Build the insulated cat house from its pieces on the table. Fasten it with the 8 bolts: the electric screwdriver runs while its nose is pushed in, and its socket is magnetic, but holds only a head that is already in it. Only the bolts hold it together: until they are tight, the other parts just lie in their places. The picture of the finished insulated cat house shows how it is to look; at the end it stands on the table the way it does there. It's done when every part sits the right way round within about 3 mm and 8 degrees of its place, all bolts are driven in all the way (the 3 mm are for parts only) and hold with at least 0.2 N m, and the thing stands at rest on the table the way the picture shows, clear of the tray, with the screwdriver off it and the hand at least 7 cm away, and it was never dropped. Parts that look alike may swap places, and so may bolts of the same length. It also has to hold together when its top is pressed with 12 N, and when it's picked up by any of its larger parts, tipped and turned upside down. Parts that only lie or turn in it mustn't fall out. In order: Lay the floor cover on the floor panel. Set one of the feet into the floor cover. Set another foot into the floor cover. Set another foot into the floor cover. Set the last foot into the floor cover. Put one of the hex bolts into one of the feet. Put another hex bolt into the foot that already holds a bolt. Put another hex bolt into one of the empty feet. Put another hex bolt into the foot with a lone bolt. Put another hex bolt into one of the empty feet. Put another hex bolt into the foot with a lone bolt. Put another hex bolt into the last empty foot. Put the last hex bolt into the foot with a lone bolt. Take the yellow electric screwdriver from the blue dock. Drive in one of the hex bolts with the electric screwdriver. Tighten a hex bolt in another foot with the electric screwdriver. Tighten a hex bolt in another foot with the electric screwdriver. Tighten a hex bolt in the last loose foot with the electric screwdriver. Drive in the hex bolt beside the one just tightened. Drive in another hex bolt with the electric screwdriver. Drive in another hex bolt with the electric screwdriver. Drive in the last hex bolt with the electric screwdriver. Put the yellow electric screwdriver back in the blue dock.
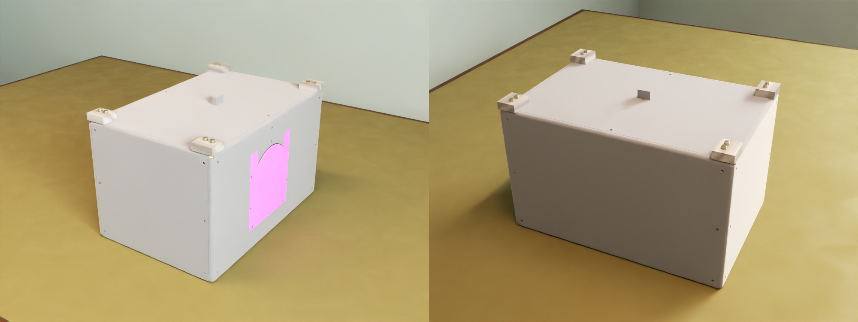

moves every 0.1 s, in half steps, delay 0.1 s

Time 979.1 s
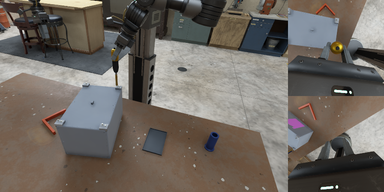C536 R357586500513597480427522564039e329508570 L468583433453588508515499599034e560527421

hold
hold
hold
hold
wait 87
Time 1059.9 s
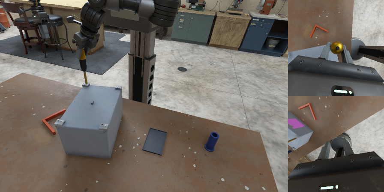C536 R358586500513597480427522564039e330511571 L428585437457588522547501588034e518528419

hold
L500512500
hold
hold
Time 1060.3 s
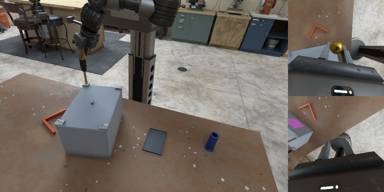C536 R358586500513597480427522564039e330511571 L428585437457588522547501588034e518529419

hold
hold
hold
hold
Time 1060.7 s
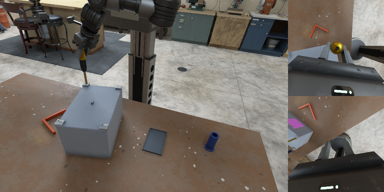C536 R358586500513597480427522564039e330511571 L428585437457588522547501588034e518529419

L500510500
hold
hold
L500510500
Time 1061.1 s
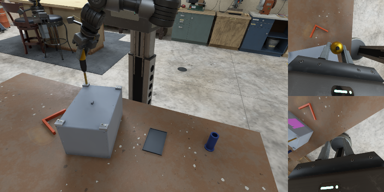C536 R358586500513597480427522564039e330511571 L428586437457588522547501588034e518529419

hold
hold
L500512500
hold
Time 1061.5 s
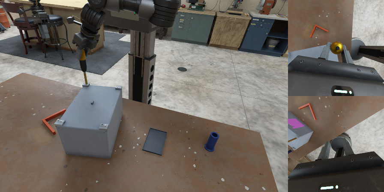C536 R358586500513597480427522564039e330511571 L428586437457588522547501588034e518529419

hold
hold
hold
hold
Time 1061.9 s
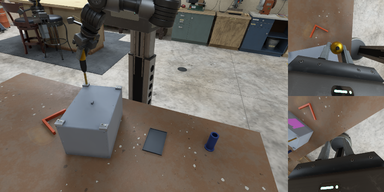C536 R358586500513597480427522564039e330511571 L428586437457588522547501588034e518529419

hold
hold
hold
L500510500
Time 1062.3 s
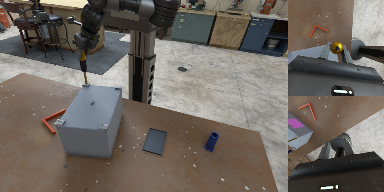C536 R358586500513597480427522564039e330511571 L428586437457588522547501588034e518529419

hold
L500512500
hold
hold
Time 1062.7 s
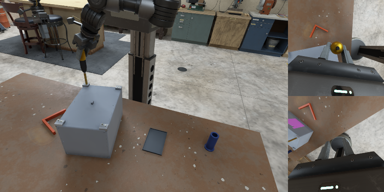C536 R358586500513597480427522564039e330511571 L428586437457588522547501588034e518529419

hold
hold
hold
hold
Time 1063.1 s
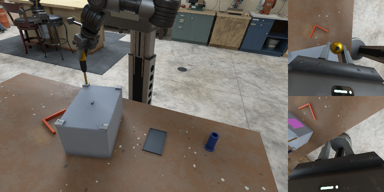C536 R358586500513597480427522564039e330511571 L428586437457588522547501588034e518529419

hold
L499512502
hold
hold
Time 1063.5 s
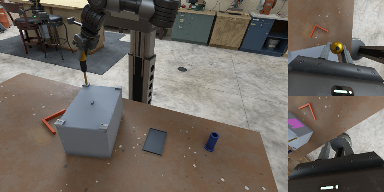C536 R358586500513597480427522564039e330511571 L428586437457588522547501588034e518529419

hold
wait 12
L500510500
L500504500
L500498500
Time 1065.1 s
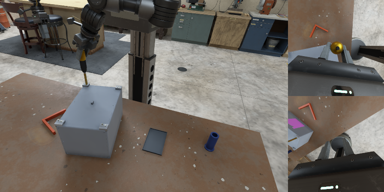C536 R358586500513597480427522564039e330511571 L428586437457588522547501588034e518529419

L500490500
L500484503e502478501
L500476503
L502472501e503468500
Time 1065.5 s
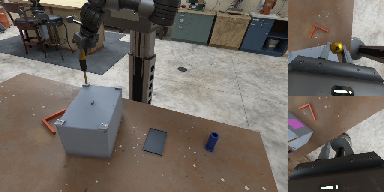C536 R357586500513597481427522564039e330512571 L428583437458588522547500588034e518526419

L502478501
L501488498
hold
hold
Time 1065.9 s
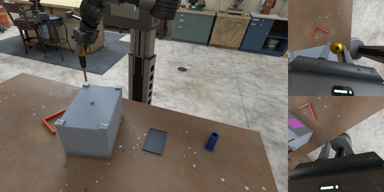C536 R357586500513597480427522564039e330510571 L428581437457588522547500588034e518523419

hold
hold
hold
hold
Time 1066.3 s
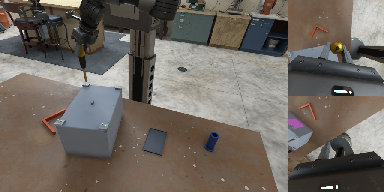C536 R357586500513597480427522564039e330510571 L428581437458588522547500588034e518523419

hold
hold
hold
hold
hold
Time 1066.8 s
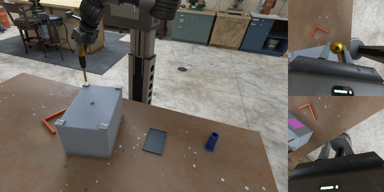C536 R357586500513597480427522564039e330510571 L428581437458588522547500588034e518523419

hold
L502498501
hold
hold
hold
hold
hold
L500498500
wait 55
L503496497
L505494491500498500500
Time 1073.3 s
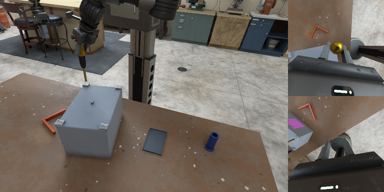C536 R357586500513597480427522564039e330510571 L428581437458588522547500588034e518523419

L514490477500494500500
L521486463498488499500
L530484442498482499500
L536482426500480497500
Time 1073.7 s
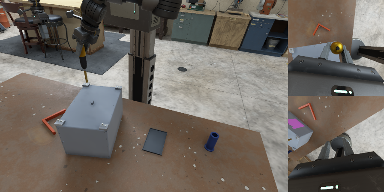C536 R357586500513597480427523564039e330510571 L432578429457588518540501592034e523521419

L543482414500476497500e543468499
L546484411500474497500
L548484408498474499500
L548488408498474499500e537486499
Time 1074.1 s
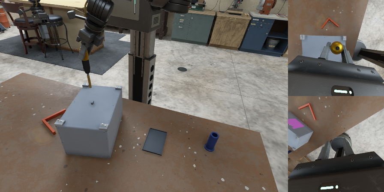C536 R357586500513597480427522564039e330511571 L441575411456589511523500597034e531517418

L548496408499474502500
L547502409499474502500
L547510409500474500500
L546512408500472500500
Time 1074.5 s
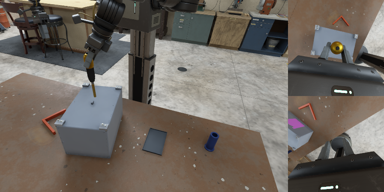C536 R358586500513597480427522564039e330510571 L451576392454589502505500600034e537516418

L546516408499472502500
L546518411497474503500
L541516422500478503500
L534512437500482503500
